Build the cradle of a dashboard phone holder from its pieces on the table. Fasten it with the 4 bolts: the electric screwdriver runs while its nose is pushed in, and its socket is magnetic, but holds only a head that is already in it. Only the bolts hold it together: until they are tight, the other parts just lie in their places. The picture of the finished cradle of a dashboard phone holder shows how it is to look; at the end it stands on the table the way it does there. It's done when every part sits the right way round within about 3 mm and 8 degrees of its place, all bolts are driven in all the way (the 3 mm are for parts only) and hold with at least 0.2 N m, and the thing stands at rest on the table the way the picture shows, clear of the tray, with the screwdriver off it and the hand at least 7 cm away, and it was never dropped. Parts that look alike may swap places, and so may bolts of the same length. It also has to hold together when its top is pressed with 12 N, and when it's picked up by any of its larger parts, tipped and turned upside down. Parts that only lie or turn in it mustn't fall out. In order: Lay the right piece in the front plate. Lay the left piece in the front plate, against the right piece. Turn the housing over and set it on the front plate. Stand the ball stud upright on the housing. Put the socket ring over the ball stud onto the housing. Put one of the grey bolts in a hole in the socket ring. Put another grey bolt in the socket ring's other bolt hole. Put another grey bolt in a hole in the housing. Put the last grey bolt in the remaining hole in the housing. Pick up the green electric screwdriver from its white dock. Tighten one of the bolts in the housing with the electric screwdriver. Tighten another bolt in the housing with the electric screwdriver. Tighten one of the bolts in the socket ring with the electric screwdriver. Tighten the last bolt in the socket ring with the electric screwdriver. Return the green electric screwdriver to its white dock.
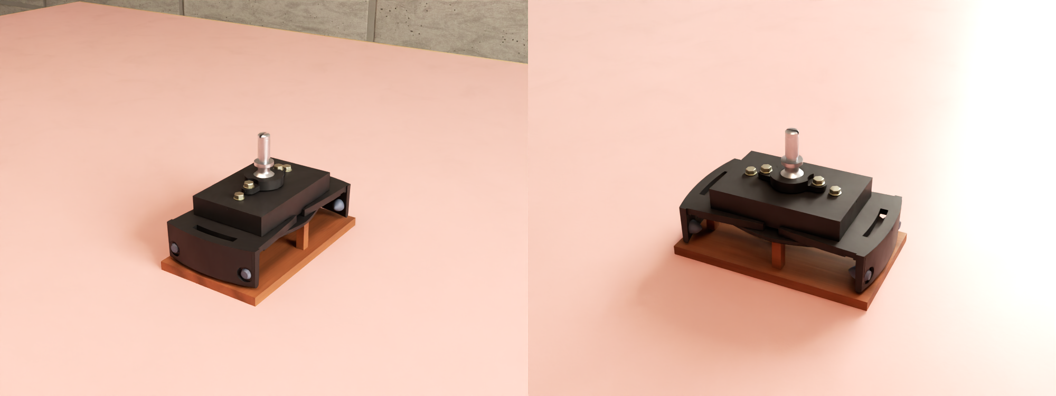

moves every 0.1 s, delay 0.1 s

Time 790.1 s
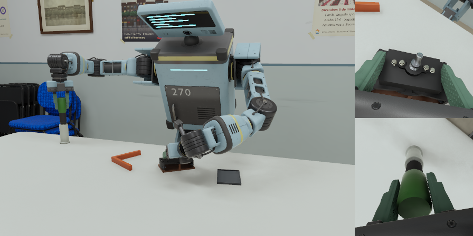C512 R367555583500600501590500544037e391511656 L501585503474546585596500529080e576546500

hold
hold
hold
hold
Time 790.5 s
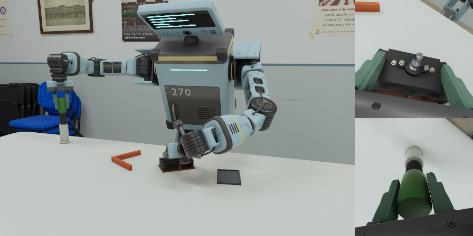C512 R367555583500600501590500544037e391511656 L501585503474546585596500529080e577546500

hold
hold
hold
hold
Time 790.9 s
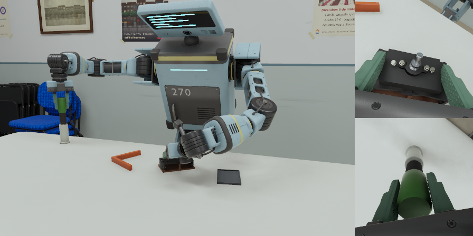C512 R367555583500600501590500544037e391511656 L501585503474546585596500529080e577546500

hold
hold
hold
hold
